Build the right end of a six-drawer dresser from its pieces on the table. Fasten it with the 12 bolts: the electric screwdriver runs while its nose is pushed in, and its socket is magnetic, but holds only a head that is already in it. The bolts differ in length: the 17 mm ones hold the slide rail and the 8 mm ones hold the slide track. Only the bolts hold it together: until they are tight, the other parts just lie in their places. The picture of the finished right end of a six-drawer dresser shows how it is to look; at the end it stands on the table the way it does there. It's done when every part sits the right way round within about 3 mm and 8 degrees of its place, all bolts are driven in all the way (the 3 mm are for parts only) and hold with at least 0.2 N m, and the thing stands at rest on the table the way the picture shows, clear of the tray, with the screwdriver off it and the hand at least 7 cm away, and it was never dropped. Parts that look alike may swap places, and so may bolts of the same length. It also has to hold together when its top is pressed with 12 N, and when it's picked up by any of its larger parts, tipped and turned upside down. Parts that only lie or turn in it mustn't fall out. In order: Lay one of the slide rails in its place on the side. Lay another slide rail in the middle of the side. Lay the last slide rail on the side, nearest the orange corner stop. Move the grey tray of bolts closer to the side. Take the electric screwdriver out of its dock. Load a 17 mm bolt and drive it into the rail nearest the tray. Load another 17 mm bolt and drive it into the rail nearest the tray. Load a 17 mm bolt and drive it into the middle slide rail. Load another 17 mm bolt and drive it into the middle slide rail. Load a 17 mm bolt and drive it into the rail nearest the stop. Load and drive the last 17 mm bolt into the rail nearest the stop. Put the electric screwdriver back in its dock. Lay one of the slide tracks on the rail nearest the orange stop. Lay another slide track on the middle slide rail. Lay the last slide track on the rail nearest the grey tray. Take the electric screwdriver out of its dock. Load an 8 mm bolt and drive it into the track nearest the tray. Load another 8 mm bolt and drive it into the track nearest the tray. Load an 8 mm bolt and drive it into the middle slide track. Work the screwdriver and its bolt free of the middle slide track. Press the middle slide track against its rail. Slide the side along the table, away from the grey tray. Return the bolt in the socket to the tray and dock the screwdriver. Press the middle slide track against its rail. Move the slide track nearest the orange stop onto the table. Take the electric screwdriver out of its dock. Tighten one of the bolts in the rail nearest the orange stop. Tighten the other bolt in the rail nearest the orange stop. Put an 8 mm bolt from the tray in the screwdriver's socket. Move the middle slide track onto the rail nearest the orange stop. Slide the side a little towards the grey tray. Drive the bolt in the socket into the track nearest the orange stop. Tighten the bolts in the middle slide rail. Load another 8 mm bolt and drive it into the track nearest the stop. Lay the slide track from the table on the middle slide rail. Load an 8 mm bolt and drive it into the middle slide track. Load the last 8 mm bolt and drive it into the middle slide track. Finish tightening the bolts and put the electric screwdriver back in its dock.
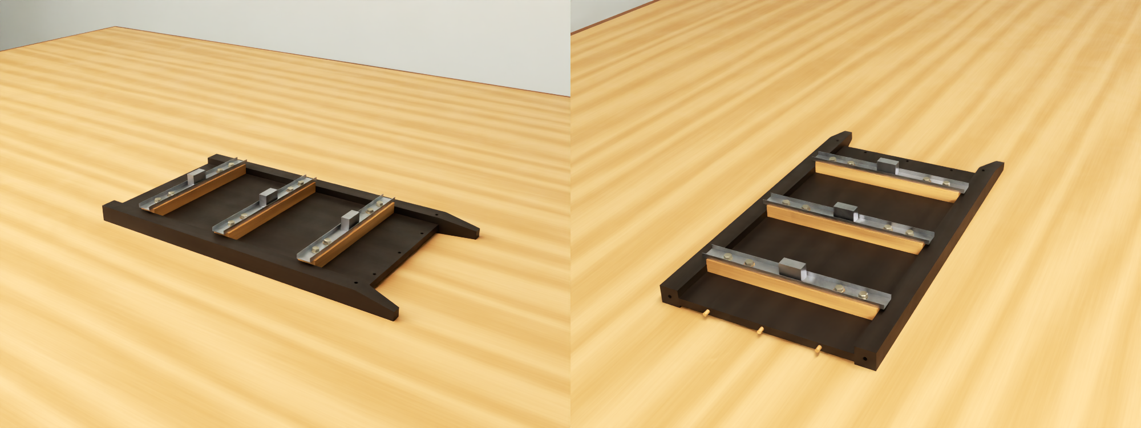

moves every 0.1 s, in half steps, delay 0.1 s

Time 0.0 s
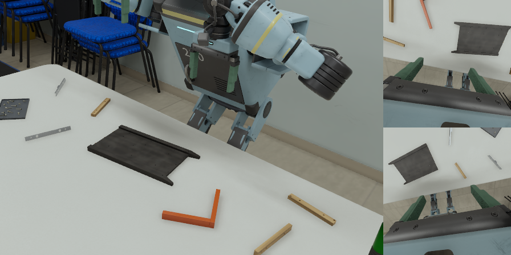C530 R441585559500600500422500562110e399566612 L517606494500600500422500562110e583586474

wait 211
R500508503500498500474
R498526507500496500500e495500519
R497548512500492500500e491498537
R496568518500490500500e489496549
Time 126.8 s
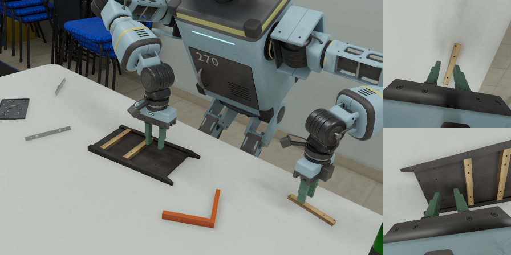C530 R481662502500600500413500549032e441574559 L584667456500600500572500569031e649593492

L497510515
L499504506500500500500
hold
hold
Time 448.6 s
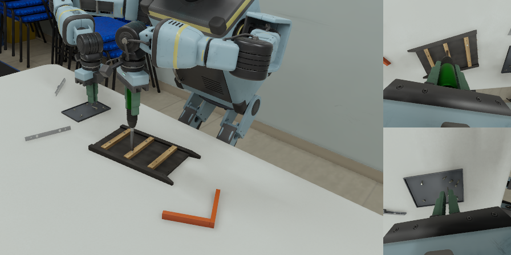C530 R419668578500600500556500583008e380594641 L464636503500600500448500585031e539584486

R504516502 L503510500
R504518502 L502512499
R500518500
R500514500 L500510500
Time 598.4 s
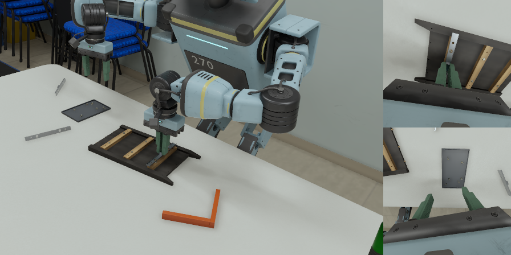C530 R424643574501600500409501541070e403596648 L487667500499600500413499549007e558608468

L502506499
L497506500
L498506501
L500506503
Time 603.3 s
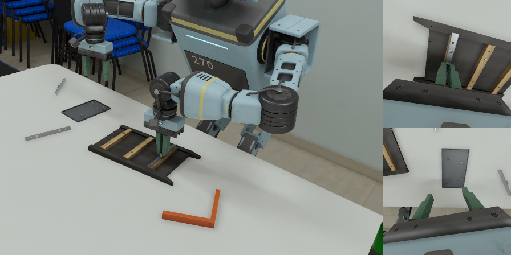C530 R424643574501600500409501541070e403596648 L487668500500600499413500549007e557609468

L500506503500502500500
L497504502500500500500
L497504502500496500500
L500504500e503494500
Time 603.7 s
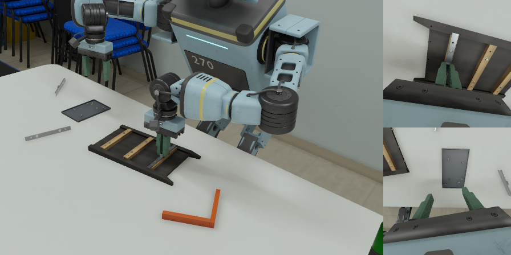C530 R424643574501600500409501541070e403596648 L487669500500600499413501549007e557609468

L502504499
L500504500501502502500
L498504501500506500500
L500504500
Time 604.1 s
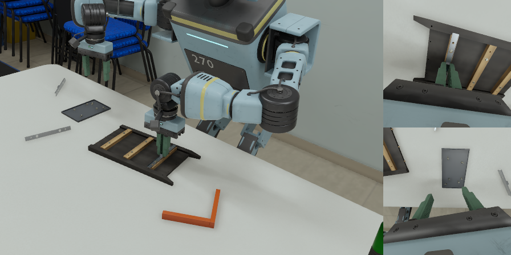C530 R424643574501600500409501541070e403596648 L487669500499600499413500549007e557608468

L502504499
L500504500500498500500
L497504500500494500500
L499504498
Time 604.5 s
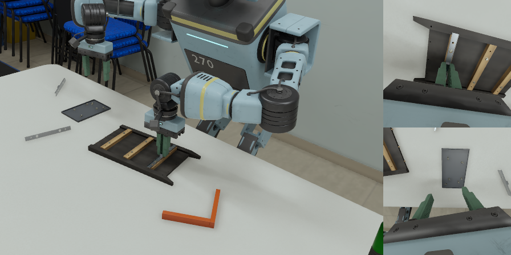C530 R424643574501600500409501541070e403596648 L487669500500600499413500550007e557608468

L500504497
L499504498500502500500
L497502500500506500500
L496502498
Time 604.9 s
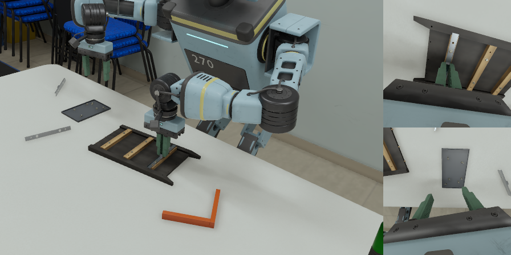C530 R424643574501600500409501541070e403596648 L487669500500600499413500549007e557608468

L498502497
L499502498
L498502501501498502500
hold
hold
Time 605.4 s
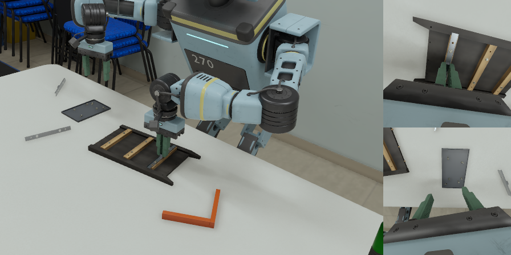C530 R424643574501600500409501541070e403596648 L487669500500600499413500550007e557608468

hold
hold
L498502501500500500500
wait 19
L498502501500500500515
hold
hold
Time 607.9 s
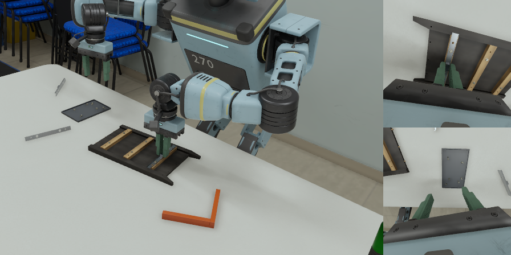C530 R424643574501600500409501541070e403596648 L487669500500600499413500550018e557608468

hold
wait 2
L500490500
L500472500
L502456499
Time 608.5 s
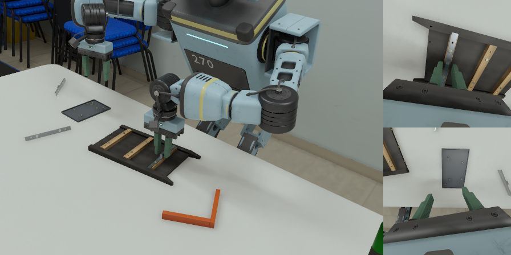C530 R424643574501600500409501541070e403596648 L487669500500600499413500550022e557608468

L503452500
L503462500
L502482499
hold
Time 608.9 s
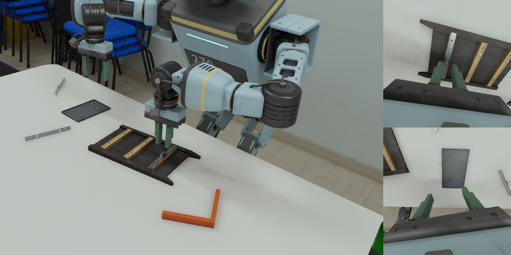C530 R424643574501600500409501541070e403596648 L488660500500600499413500550022e558604468

hold
hold
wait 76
R499500498
R492508486500504500500
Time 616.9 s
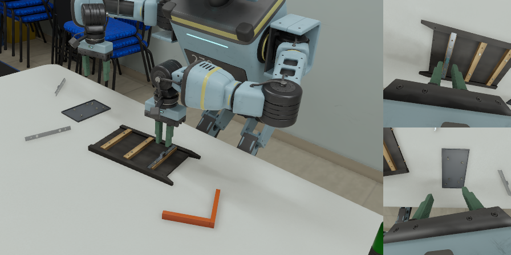C530 R424643574501600500409501541070e403596648 L488659500500600499413500550022e558604468

R481516469500510500500
R468524447500518500500
R455530428500524500500
R450534417500526500500
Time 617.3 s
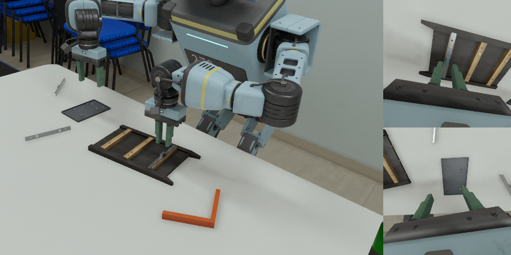C530 R419646566501600500413501550070e402597642 L488659500500600499413500550022e558604468

R448538416500526500500
R450538417500528503500
R452538418500528503500
R453534415498528501500
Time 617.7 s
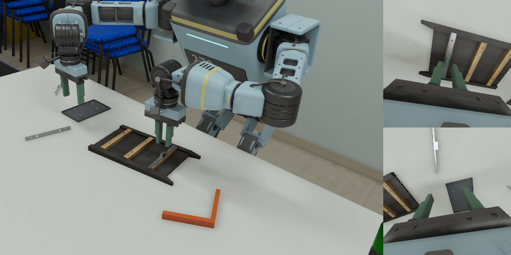C530 R408654548501600501425500567070e400601626 L488659500500600499413500550022e557604468

R454532417498526501500
R461528432498522501500
R470522450498516501500
R483512472500510503500
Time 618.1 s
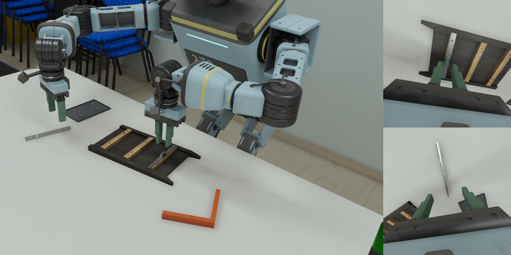C530 R400661532501600501438500579070e403605610 L488659500500600499413500550022e557604468

hold
hold
hold
hold
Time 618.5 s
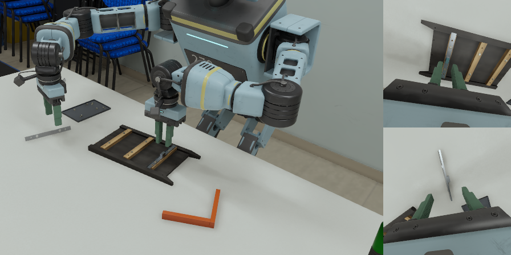C530 R398662530500600501441499580070e404605607 L488659500500600499413500550022e558604468

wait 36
R495502497500500500460
R481510492499500498460
R466520483499500498461
R458526472
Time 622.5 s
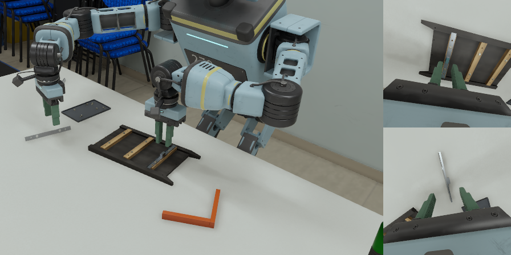C530 R396663529500600500441500580051e404606606 L488659500500600499413500550022e558604468

R457528468
R465524472 L500500500
R475518482
R488508492
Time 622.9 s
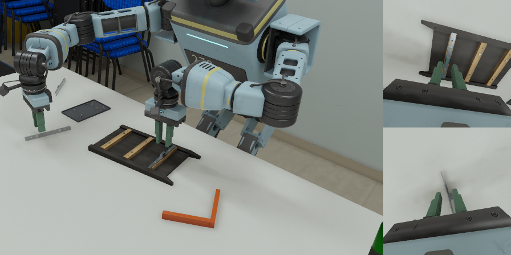C530 R388668523501600500441500580027e407608598 L488659500500600499413500550022e557604468

R496502498
hold
hold
hold
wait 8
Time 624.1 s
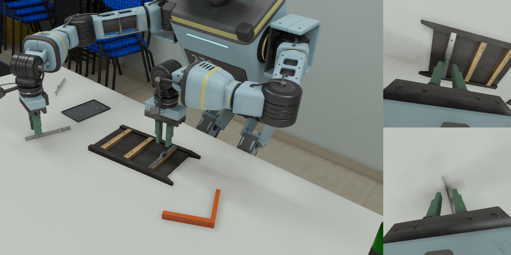C530 R386669522501600500441500580027e408608596 L488659500500600499413500550022e557604468

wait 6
R500502500
R502512499
R503524498
R503528498
R500522497500500500473
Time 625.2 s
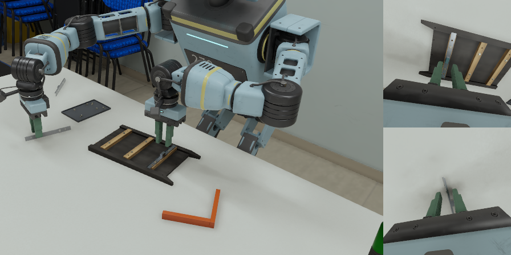C530 R387673522501600500441500580027e408609596 L488659500500600499413500550022e557604468

R499512498
R497504500
hold
hold
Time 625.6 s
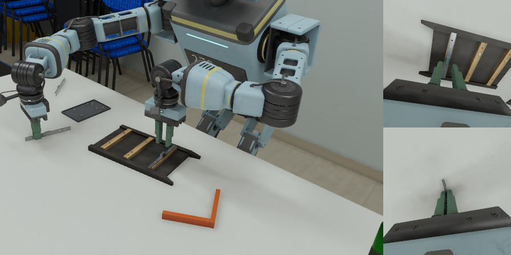C530 R387675522501600500441500580003e408611595 L488659500500600499413500550022e557604468

hold
hold
hold
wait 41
R500498500 L500500500501500502504
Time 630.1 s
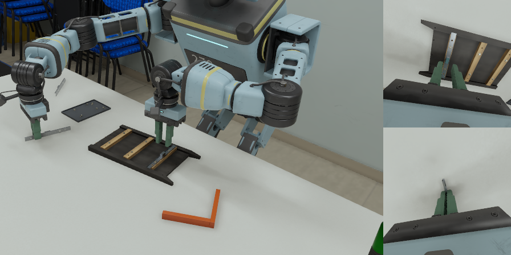C530 R386675522501600500441500580003e408611595 L488659500500600499413500550022e557604468

R502480499 L495494504509502511500
R503458500 L489488509519504523500
R517432505500516500500 L486482514531504539500e568522486
R533420509500534500500e485460522 L484476518540506553500
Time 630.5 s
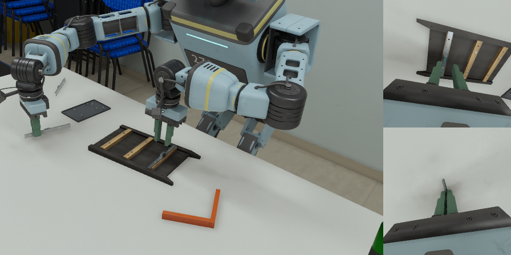C530 R387671522501600500441500580003e408609596 L486658501492599506414489551026e562605467

R553434512500556500500 L482472519543506558500
R567456513500572500500 L482468519543506560500
R575476517502580499500 L484470518544506562500
R578478517502582499500 L487464513544506562500
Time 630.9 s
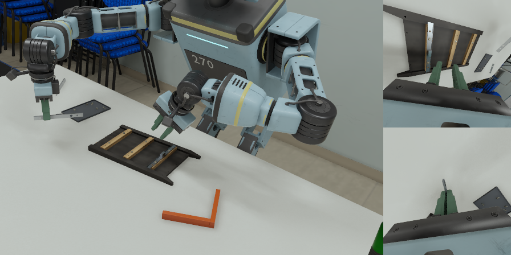C530 R397657524500600500475500597003e405603601 L483653505455582536430443544026e582614466

R579480519502584499500 L488462514544506565500
R579478519500586500500 L484460515544504565500
R577478520499586498500 L481468515535502554500
R579480519500586497500e498490504 L481480515523500535500
